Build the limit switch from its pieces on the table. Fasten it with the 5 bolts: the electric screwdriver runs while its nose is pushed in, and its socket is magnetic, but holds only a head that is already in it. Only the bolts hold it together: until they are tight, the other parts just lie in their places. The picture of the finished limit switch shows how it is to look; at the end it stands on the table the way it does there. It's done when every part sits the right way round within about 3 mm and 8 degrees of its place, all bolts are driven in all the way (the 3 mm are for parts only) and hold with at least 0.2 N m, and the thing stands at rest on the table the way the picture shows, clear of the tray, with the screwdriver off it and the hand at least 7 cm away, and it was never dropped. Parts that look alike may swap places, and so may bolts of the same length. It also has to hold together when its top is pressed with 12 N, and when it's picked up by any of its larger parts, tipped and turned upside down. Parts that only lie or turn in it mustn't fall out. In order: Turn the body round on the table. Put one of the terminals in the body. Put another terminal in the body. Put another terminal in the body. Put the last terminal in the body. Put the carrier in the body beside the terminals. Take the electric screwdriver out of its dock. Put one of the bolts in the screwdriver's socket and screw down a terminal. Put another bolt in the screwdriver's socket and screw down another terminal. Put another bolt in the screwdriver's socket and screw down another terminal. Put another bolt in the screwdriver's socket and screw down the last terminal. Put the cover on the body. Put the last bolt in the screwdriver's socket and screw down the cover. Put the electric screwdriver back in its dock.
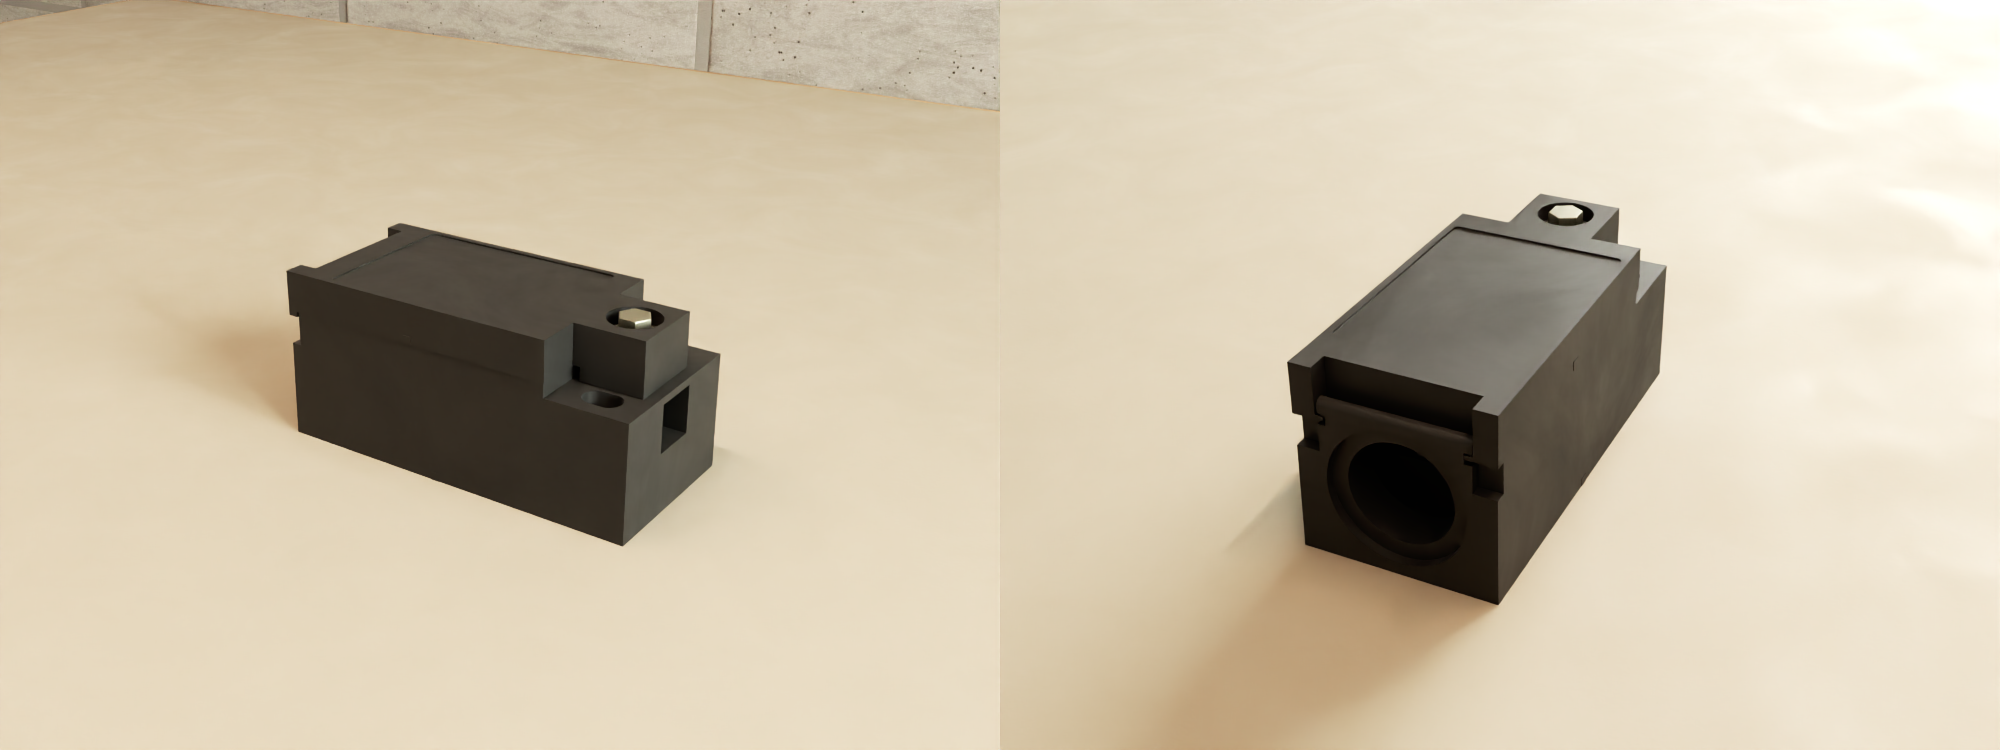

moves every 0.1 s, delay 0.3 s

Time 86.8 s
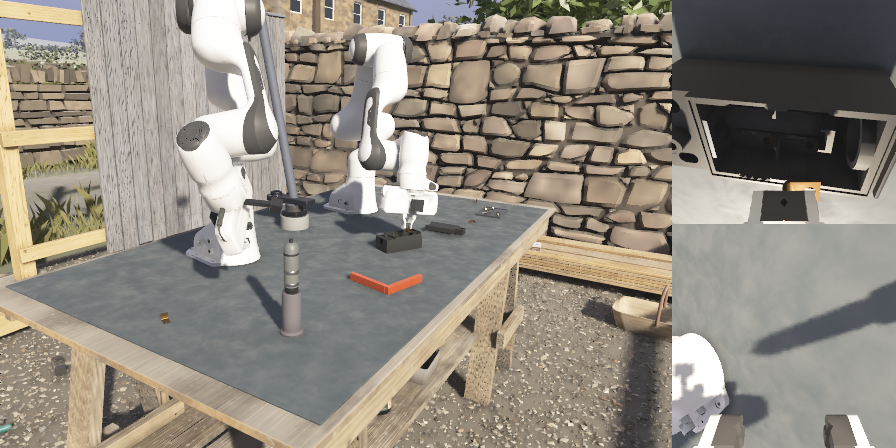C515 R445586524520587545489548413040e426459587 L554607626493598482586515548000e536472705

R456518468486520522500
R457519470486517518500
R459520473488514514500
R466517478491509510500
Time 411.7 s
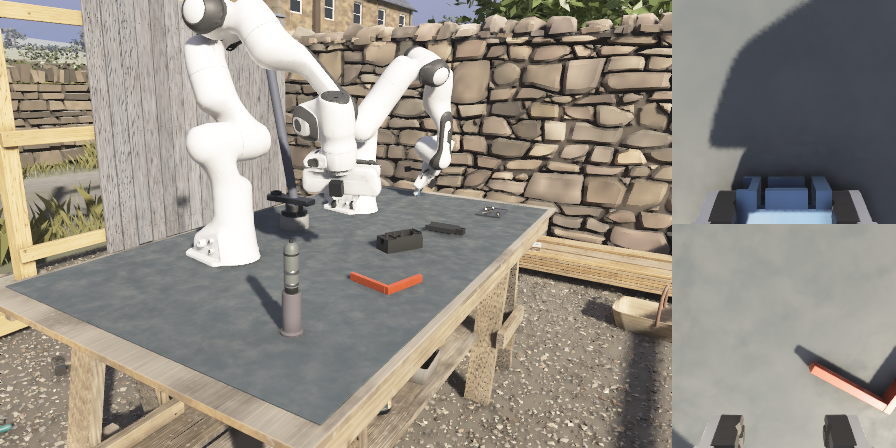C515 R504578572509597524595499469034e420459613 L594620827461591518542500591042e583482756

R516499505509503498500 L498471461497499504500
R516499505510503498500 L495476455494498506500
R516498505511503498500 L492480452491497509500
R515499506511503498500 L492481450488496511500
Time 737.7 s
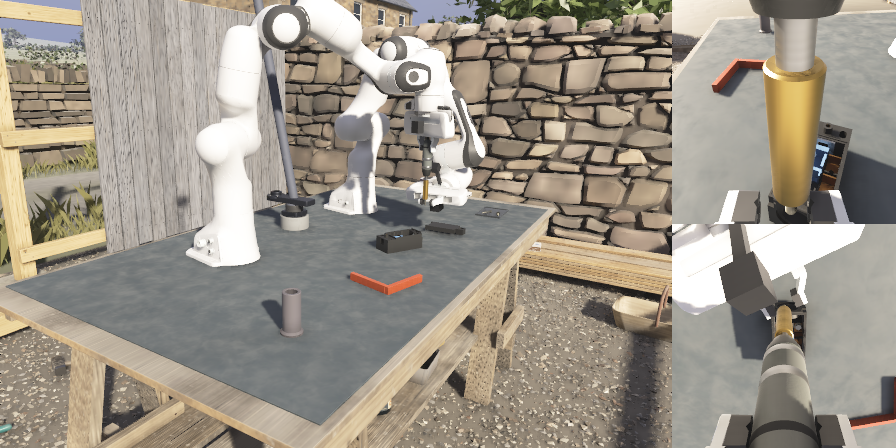C515 R569549642502600499548498412030e460465602 L571590641442519421420503560024e559474717

R489494491 L508499510
R480505486 L511501514501502499540
R473518485 L512510512503506497540
R471530486500500501500 L509519505505510495540
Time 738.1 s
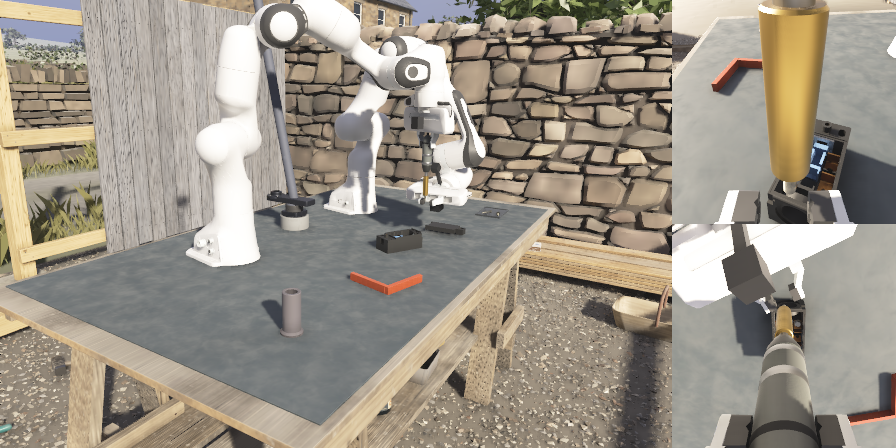C515 R568545641502600499548498412030e457464603 L571590643442519421420503560024e559473718

R474538490 L502529496508515493540
R479540495 L495533487510519491534
R486533499 L487533482510519491500
R493525499 L484529482508517492500
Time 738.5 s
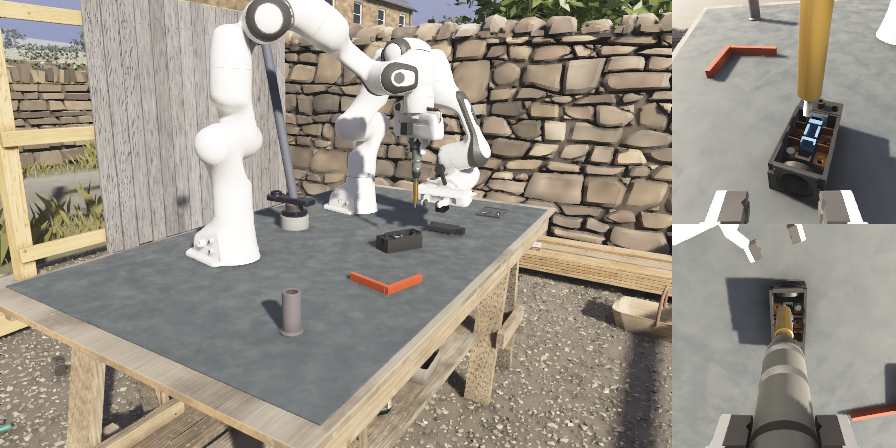C515 R559552636502600500548499413030e450461604 L576594646437524426425503566042e562475716

R498513499 L485522486506512494500
L488515490504507497500
L494507495
hold
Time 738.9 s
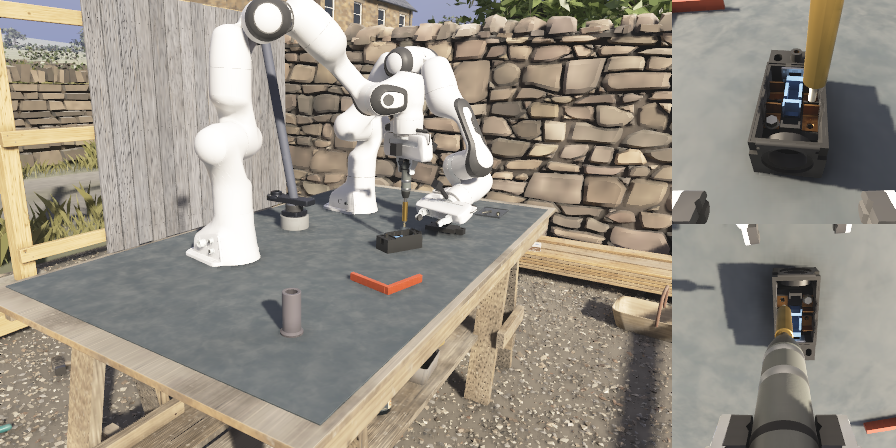C515 R553566635502600499548499413030e451462604 L572607641424540449445501583076e564483706

hold
L500500500
hold
hold
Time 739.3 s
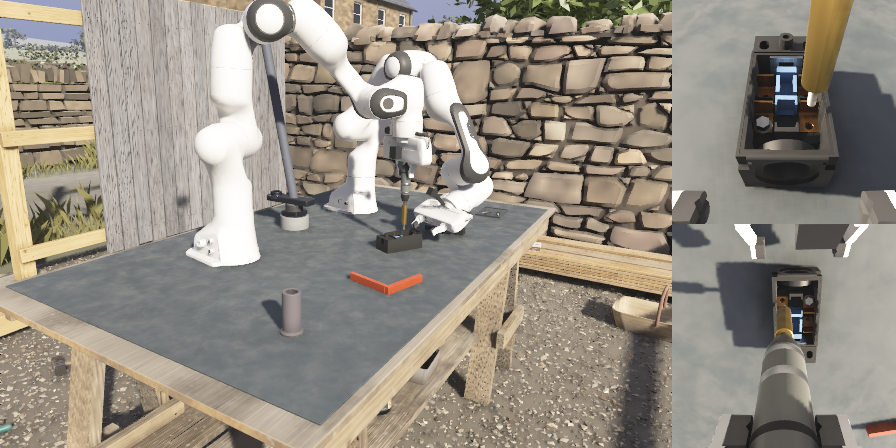C515 R553568635501600500548499413030e451462604 L569611638422543455450499587076e563486703

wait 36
L498501499
L496502499
L491504497
L487506495500500499500e494502493
L485507493
L486506493
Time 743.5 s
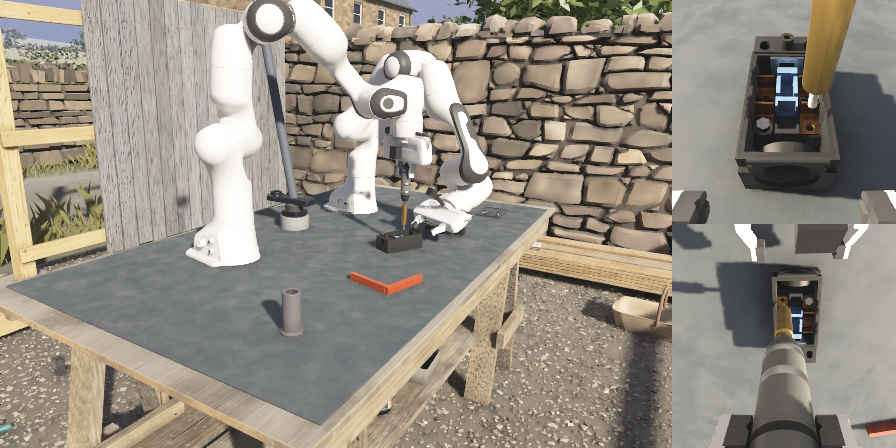C515 R553568635501600500548499413030e451462604 L568611638422543455450499586076e563486702

L490506494
L492505496
L496503498
L499501499
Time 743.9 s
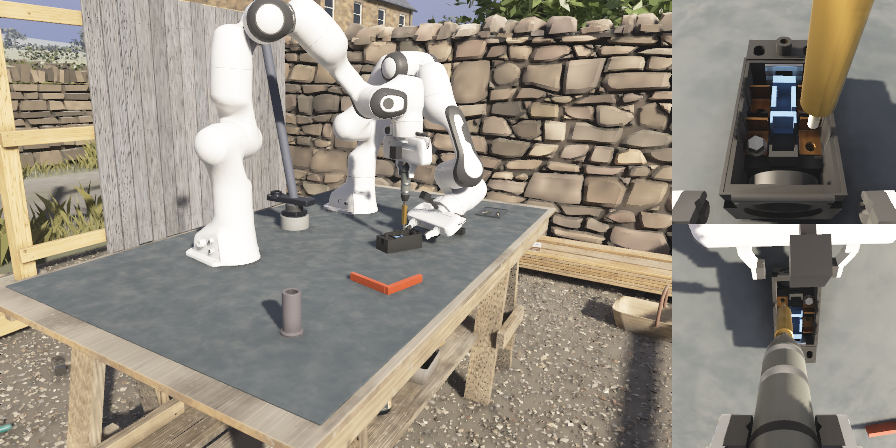C515 R553568635501600499548499413030e451462604 L563614635422544455450500587076e561487700

hold
L500500500500500500460
L500500500500500500460
L500500500500500500460
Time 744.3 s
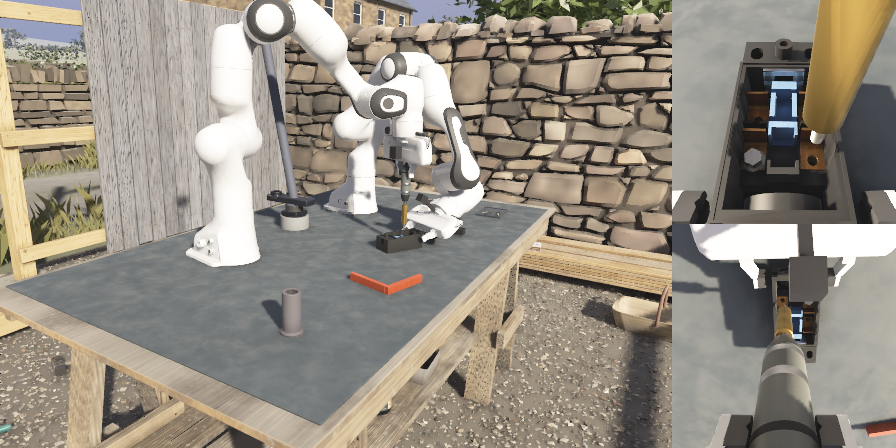C515 R553568635501600500548499413030e451462604 L561615634422544455450500587076e561487699

L500500500500500500460
L500500500500500500490
L500500500500500500490
L500500500500500500490
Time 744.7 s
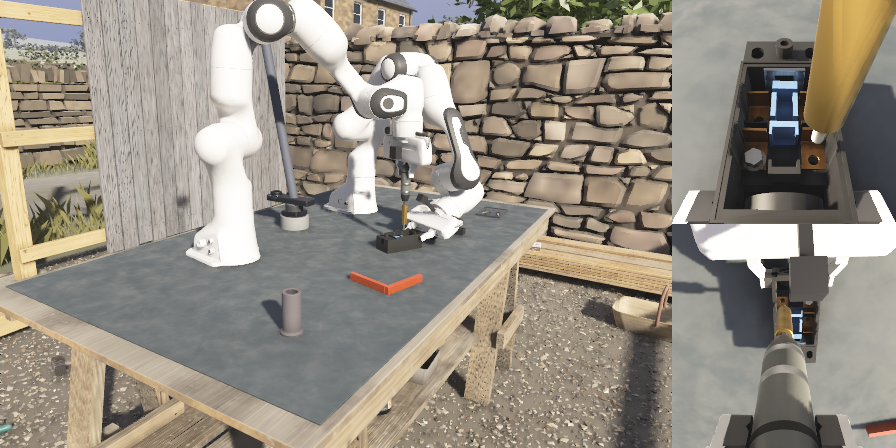C515 R553568635501600500548499413030e451462604 L561615634422544455450500587061e561487699

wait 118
R499501500
R498503500
R498507500
R499511501
R500513500
R500512500
R501508500
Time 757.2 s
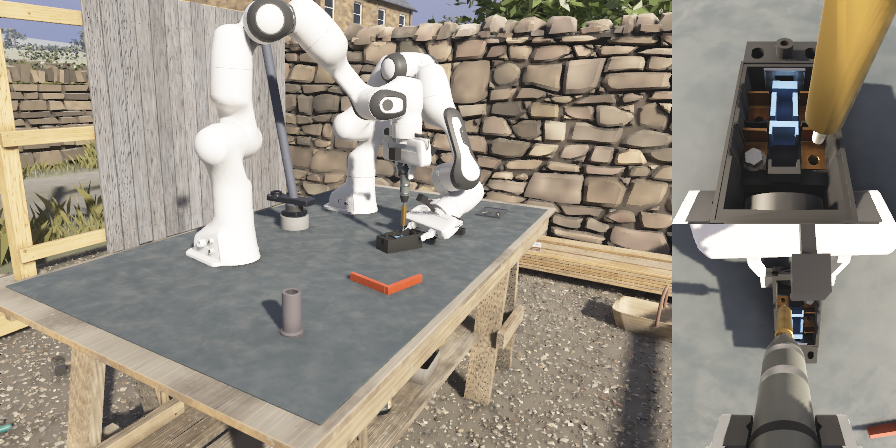C515 R552569635501600499548499413030e452462604 L561615634422544455450500586061e561487699

R500504500
R500502500
hold
hold
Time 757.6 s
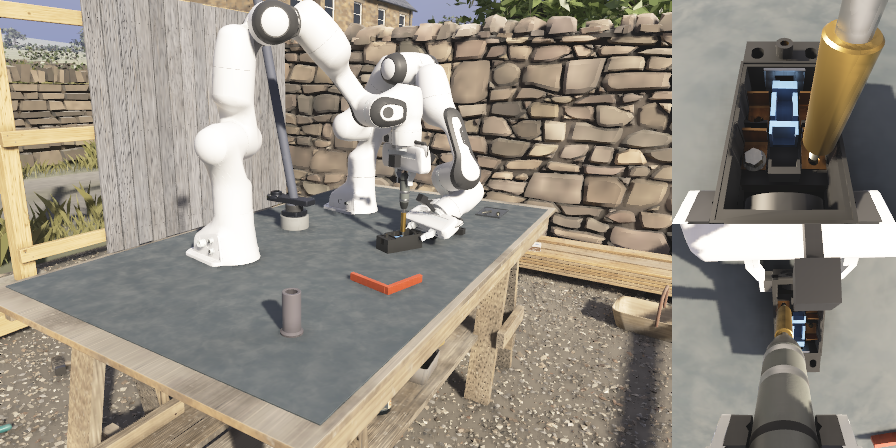C515 R552574635501600499549499413030e455463603 L561615634422544455450500586061e561487699

hold
hold
hold
hold
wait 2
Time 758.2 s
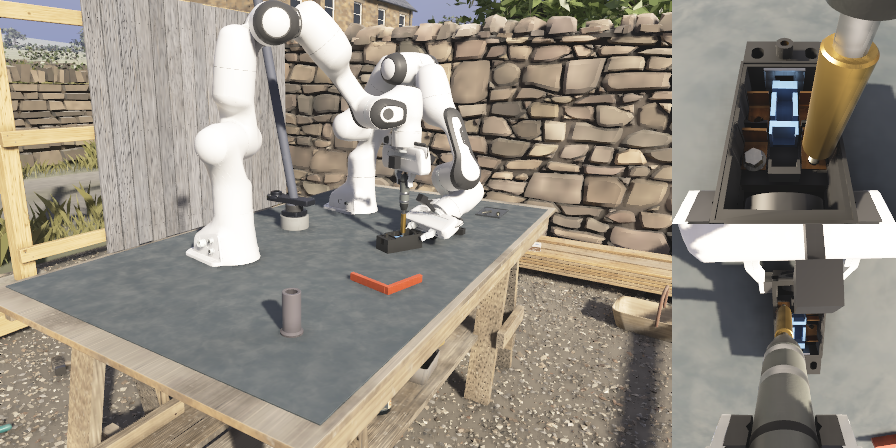C515 R552575635501600500548499413030e455463603 L561615634422544455450500586061e561487699

hold
R500499500
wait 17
R500501500
R500504500
R500505500
R500504500
R500504500
R500505500
hold
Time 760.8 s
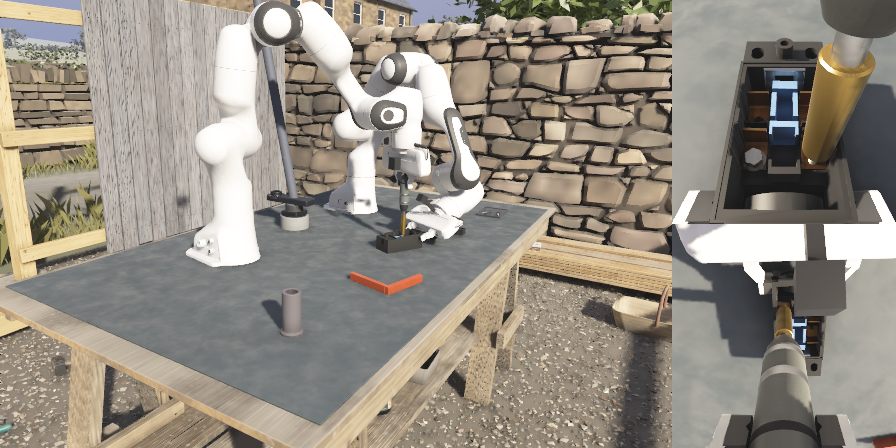C515 R552576635501600499548499412030e456463602 L561615634422544455450500586061e561487699

R500502500
R500502500
R500504500
R500504500
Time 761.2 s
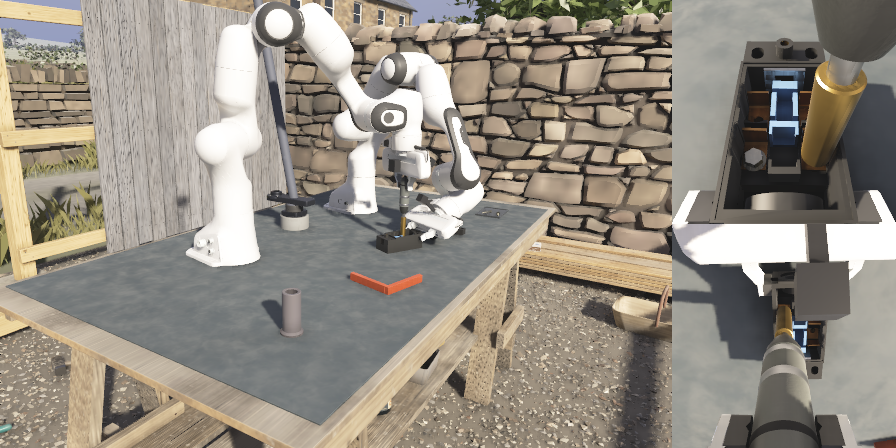C515 R552578635501600500548499412030e457464602 L561615634422544455450500586061e561487699

R500504500
R499504500
R499504500
R499505500
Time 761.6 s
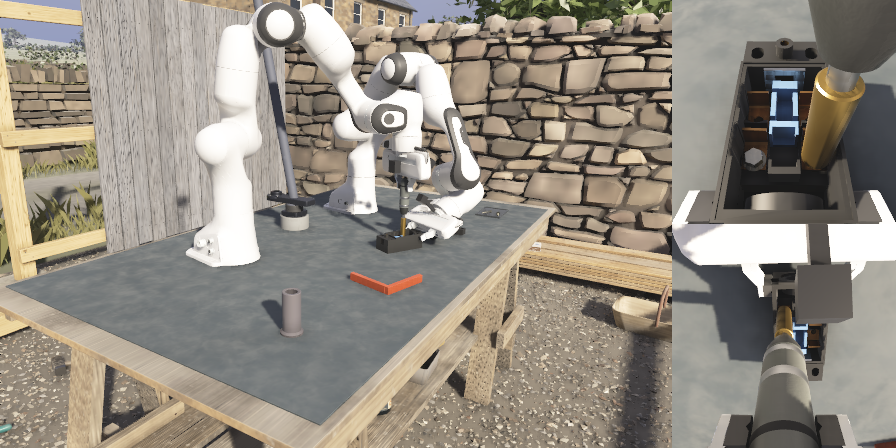C515 R552578635501600500548499413030e458464602 L561615634422544455450500586061e561487699

R500505499
hold
hold
R499505500
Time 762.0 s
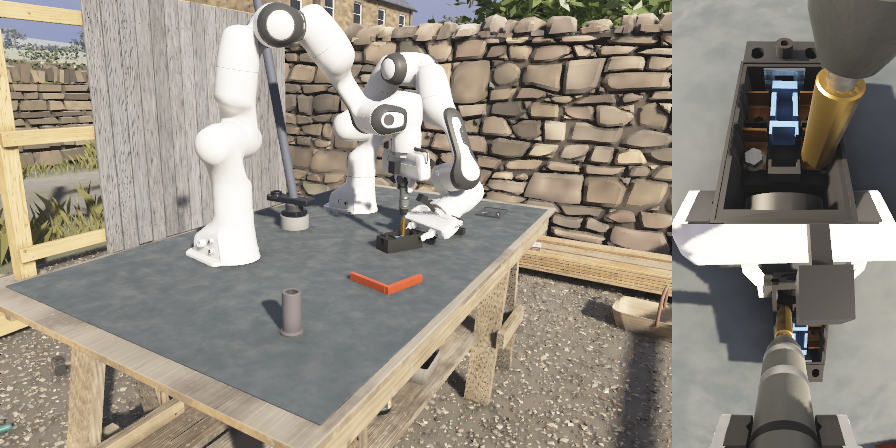C515 R552579635501600500549499413030e458464602 L561615634422544455450500586061e561487699

hold
R499505500
R500505500
R500506500
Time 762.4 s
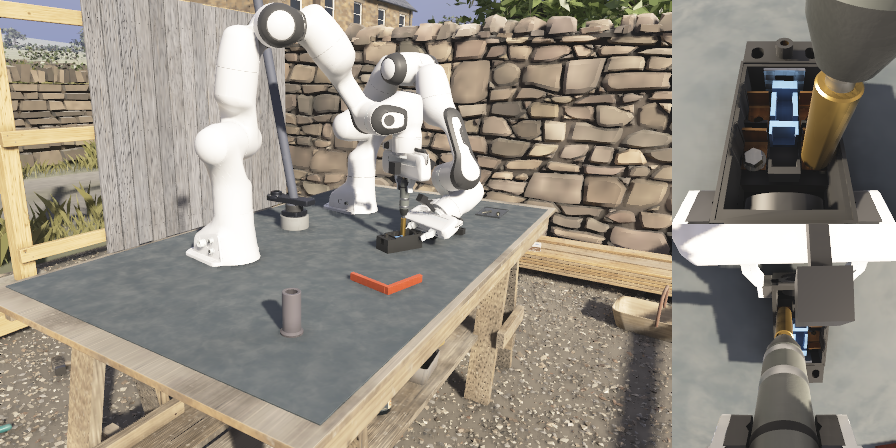C515 R552579635501600500549499413030e459464602 L561615634422544455450500586061e561487699

hold
hold
hold
hold
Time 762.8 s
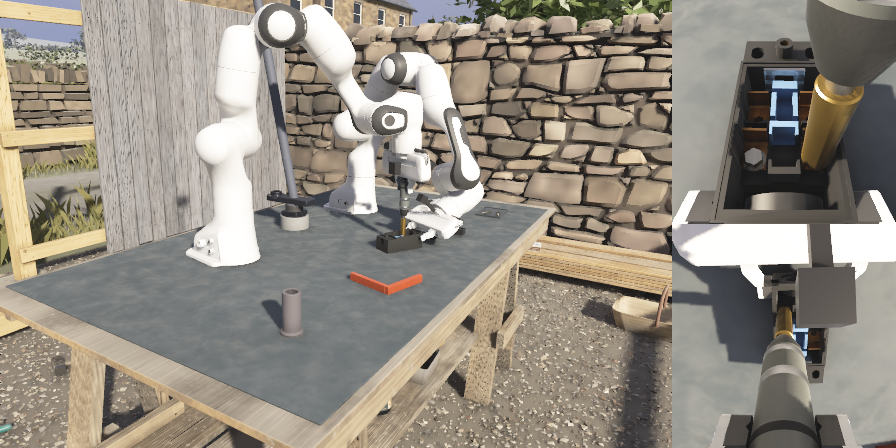C515 R552580635501600500549499413030e459465602 L561615634422544455450500586061e561487699

hold
R499506499
hold
hold
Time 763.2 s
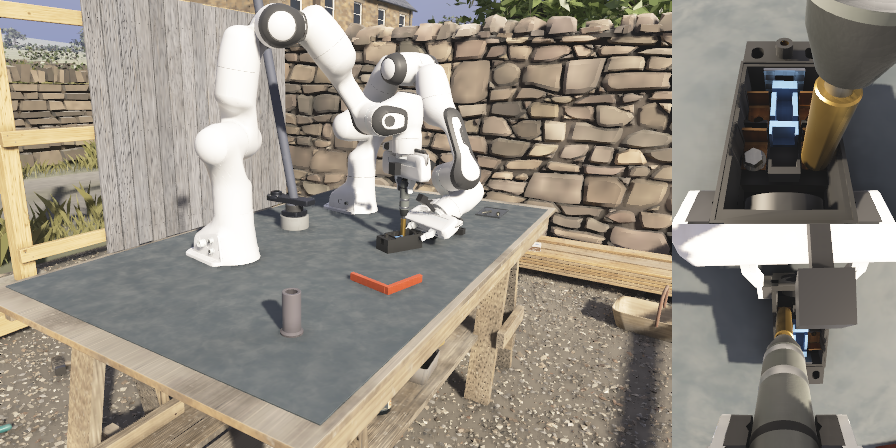C515 R552580635501600500549499413030e459465602 L561615634422544455450500586061e561487699

hold
R499506500
hold
hold
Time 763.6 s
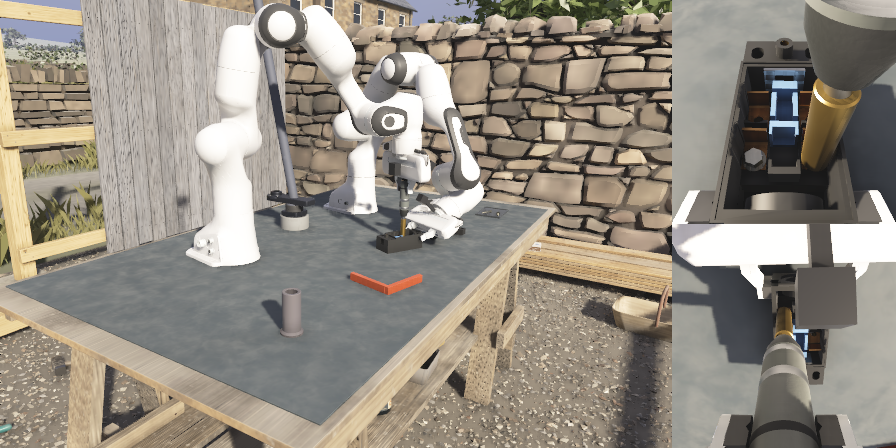C515 R552580635501600500549499413030e459465601 L561615634422544455450500586061e561487699

hold
R499506500
hold
hold
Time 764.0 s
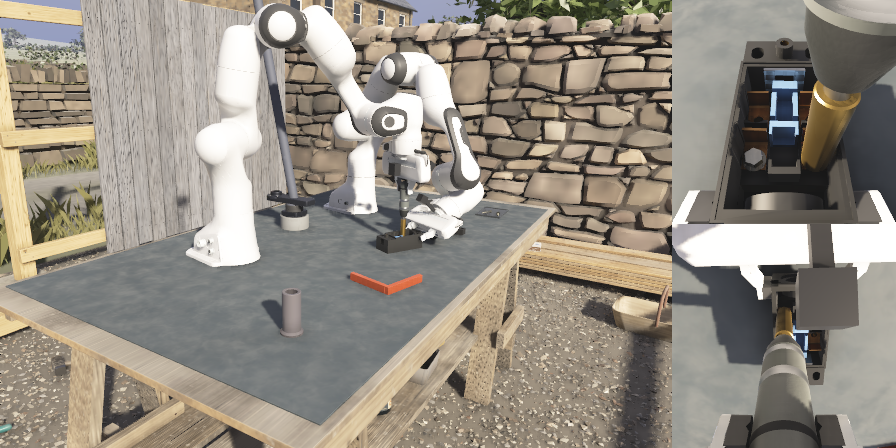C515 R552580635501600500549499413030e459465601 L561615634422544455450500586061e561487699

hold
hold
hold
hold
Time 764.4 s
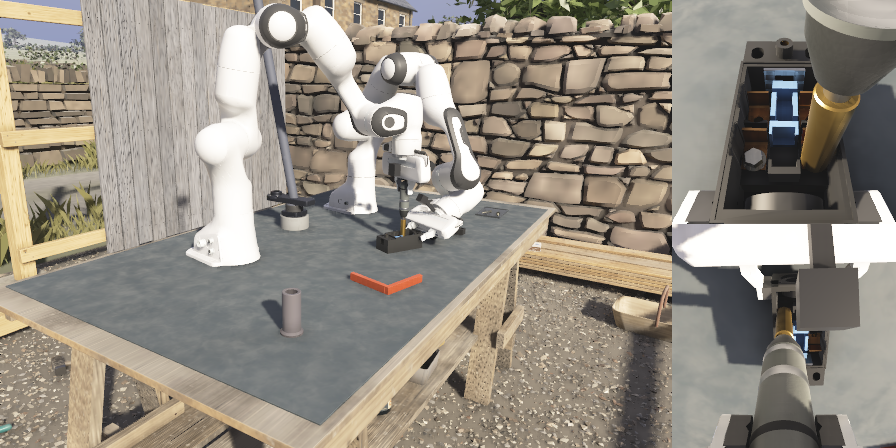C515 R552581635501600500548499413030e459465601 L561615634422544455450500586061e561487699

Re501501504
hold
hold
hold
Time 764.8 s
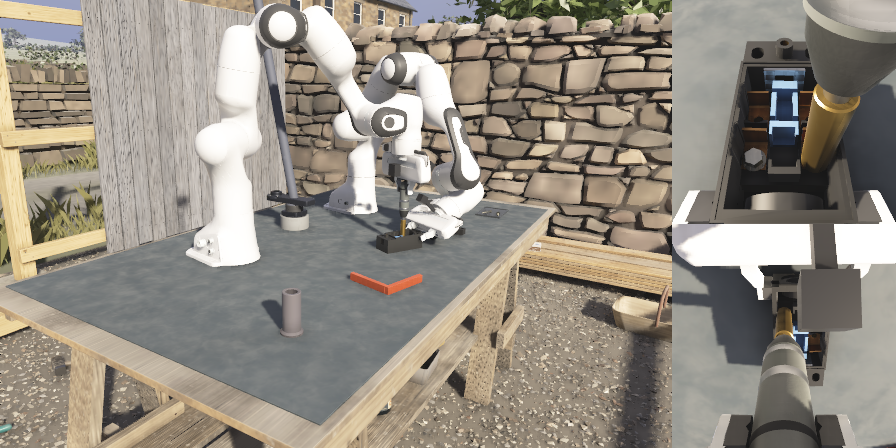C515 R552581635501600500549499413030e460465601 L561615634422544455450500587061e561487699

hold
hold
R499505499
R499506499
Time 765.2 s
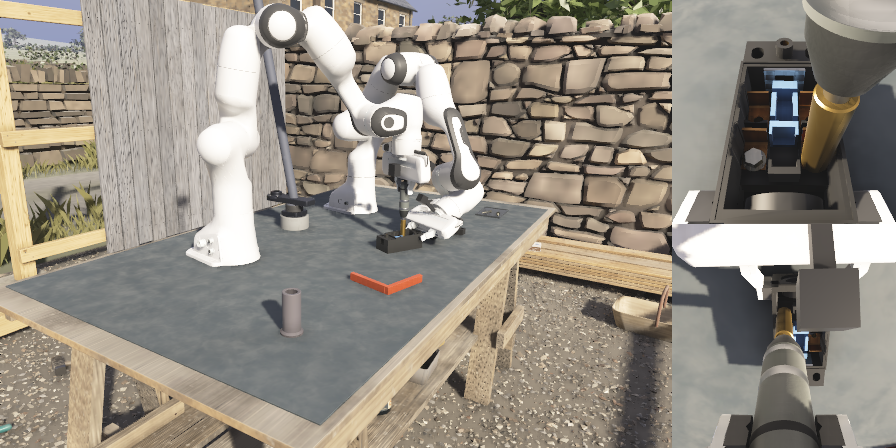C515 R552581635501600500548499413030e459465602 L561615634422544455450500587061e561487699

hold
hold
hold
hold
hold
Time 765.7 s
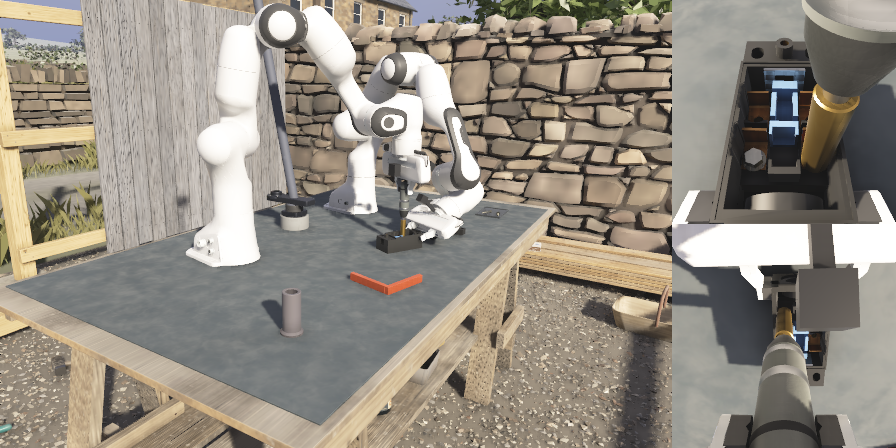C515 R552581635501600500548499413030e459465602 L561615634422544455450500587061e561487699

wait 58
R499504500
R500499499
R500494499
R501488499
R501482499
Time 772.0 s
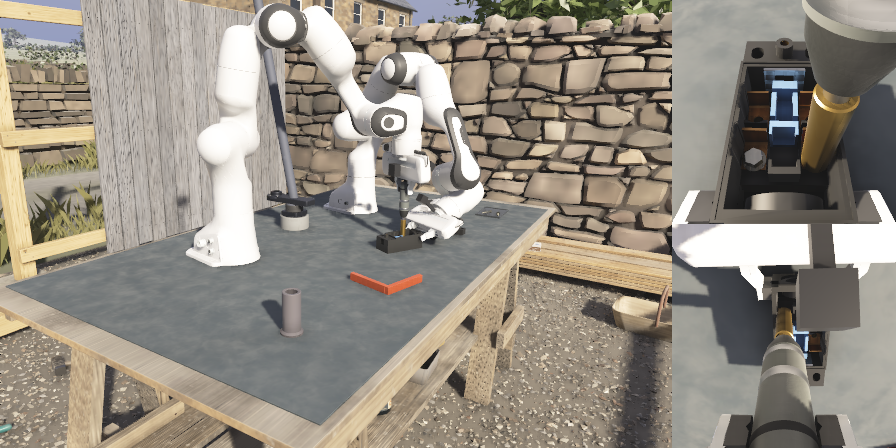C515 R552581635501600500548499413030e459465602 L561615634422544455450500587061e561487699

R502473499
R500471500
R500468500
R500467500 L500501501500500500515
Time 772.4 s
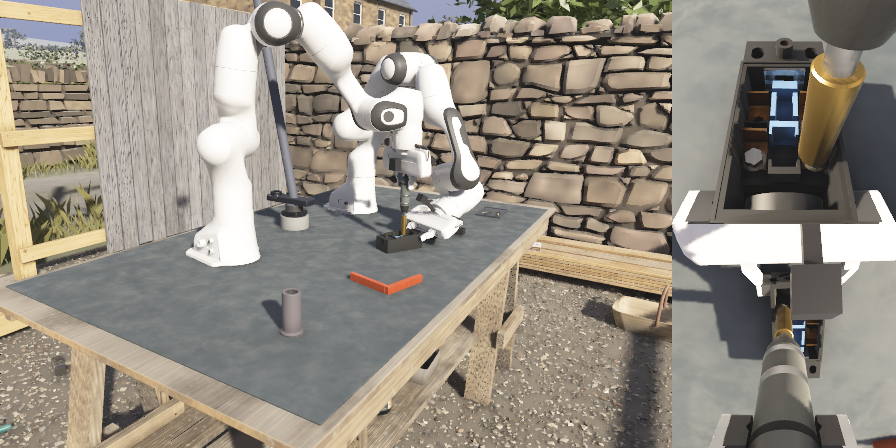C515 R553574634502600500548499412030e455463603 L560615634422544455450500586061e561487699

R500468500
R500473501
R500480501
R500486501 L501498500
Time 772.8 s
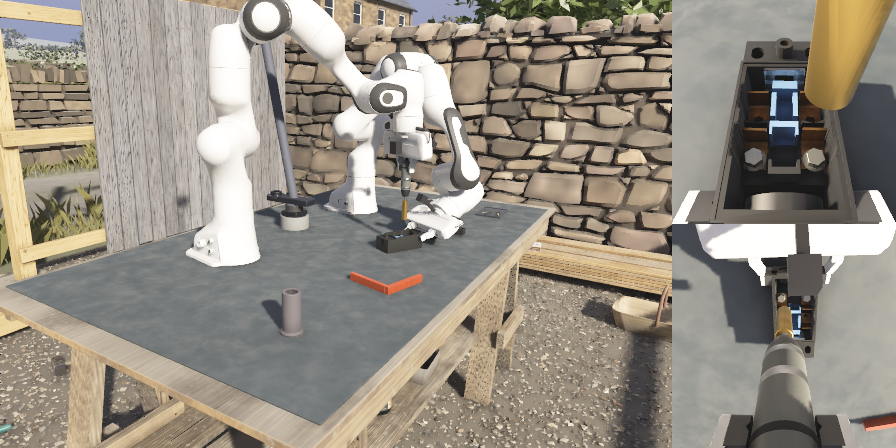C515 R553562634502600500548499413030e449461604 L560615634422544455450500586061e561487699

R500493500 L505496501
L510492504
L516487509
L521482513
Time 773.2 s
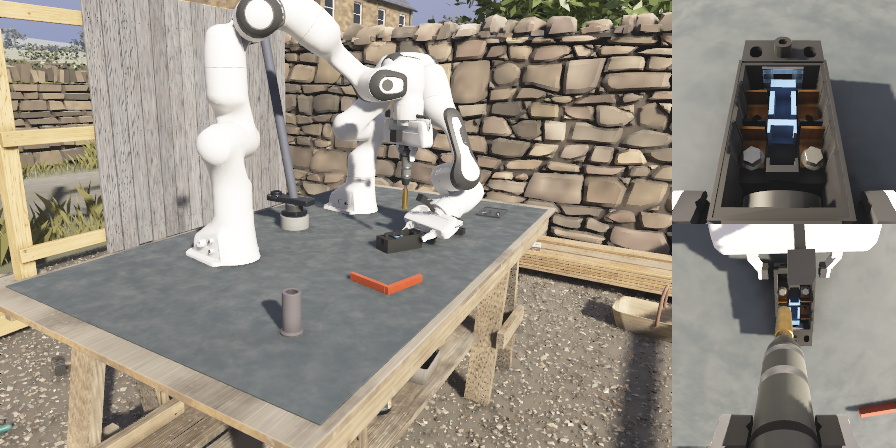C515 R553555635502600500548499412030e445460605 L561615634422544455450500586076e561487699

L527481518
L530482522499501498500
L534485528496503495500
L536488534493506491500
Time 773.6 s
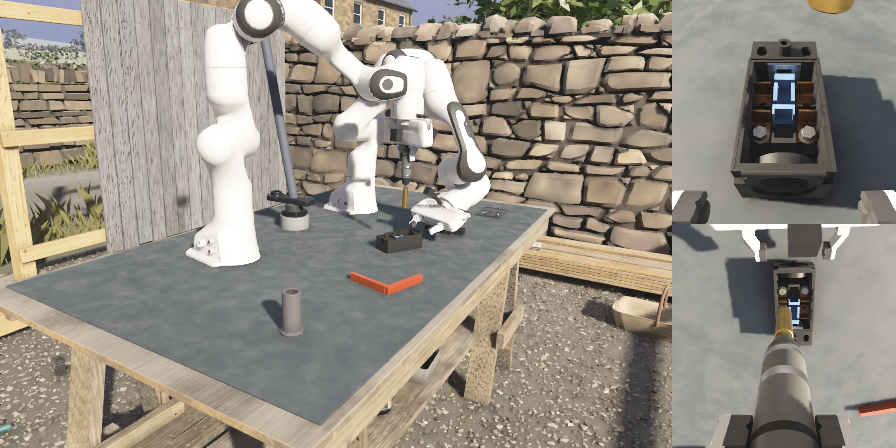C515 R553555635501600500548499412030e445460605 L568609638423544455450500586076e561484703

L536493537490510485500
L535495537487515479460
L537499538486518475460
L540501538485520474460
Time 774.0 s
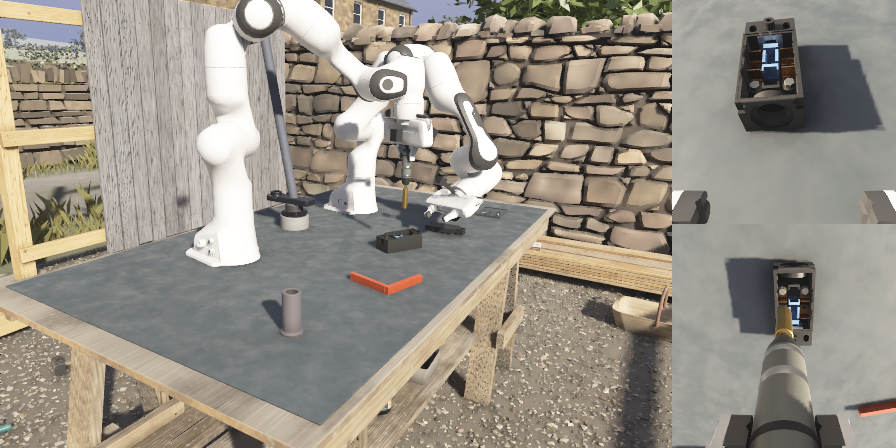C515 R553555635501600500548499412030e445460605 L582603651425549456455511589076e563480710

L539502537486522474460
L537502536487524474460
L537502537488525474473e497494508
L537503538489526475500
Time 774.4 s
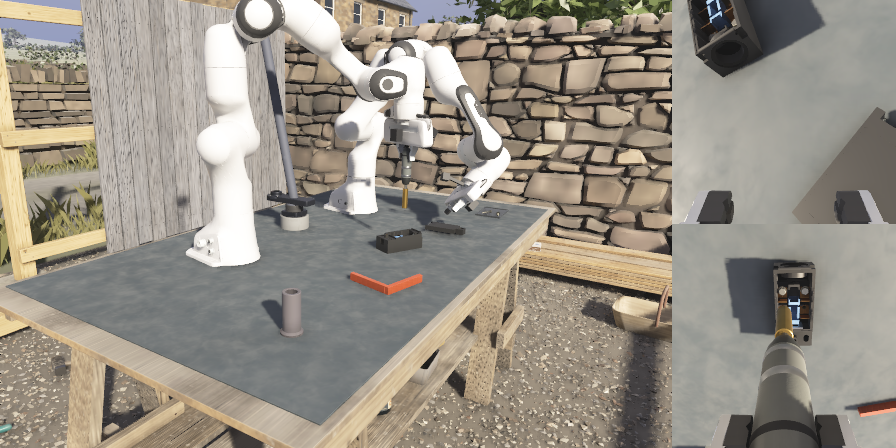C515 R553555635501600500548499412030e445460605 L598603667434565462488541591044e563476717

L537504540490527476500
L537504540492528477500
L537505539494529478500
L536507537495530478500
